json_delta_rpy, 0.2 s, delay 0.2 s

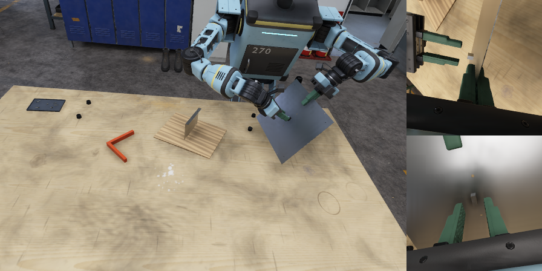R 543 -17 192, -14 81 -57, 98 18 1, 30. L 519 65 244, 10 -56 -82, -14 81 -57, 1. Base. Camera 1443 -430 837, -75 8 -65, 2 100 10

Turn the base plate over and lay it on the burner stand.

{"right": {"position": {"x": -1.7, "y": 6.2, "z": -5.0}, "rotation": {"roll": 0.0, "pitch": 0.0, "yaw": -0.5}}}
